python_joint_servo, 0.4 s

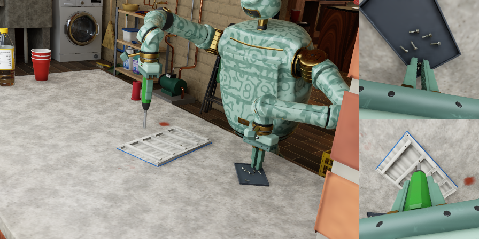R joints 126 13 -114 64 -94 100 -141, 624 -103 955, -1 0 -100, -42 -91 0, 31. L joints 71 60 -71 123 -144 110 23, 435 268 776, 0 1 -100, -2 -100 -1, 10. Torso joints 206. Base. Camera 1642 1023 1415, -69 -64 -34, -70 70 9
right.servo_j([2.192, 0.234, -1.982, 1.122, -1.643, 1.754, -2.462])
right.gripper.move(0.031)
left.servo_j([1.241, 1.056, -1.232, 2.143, -2.520, 1.916, 0.396])
left.gripper.move(0.010)
torso.move(0.206)
base.move(0.000, 0.000, 0.000)

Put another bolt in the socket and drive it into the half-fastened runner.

right.servo_j([2.193, 0.234, -1.982, 1.122, -1.643, 1.756, -2.462])
right.gripper.move(0.021)
left.servo_j([1.241, 1.054, -1.234, 2.144, -2.522, 1.915, 0.391])
left.gripper.move(0.017)
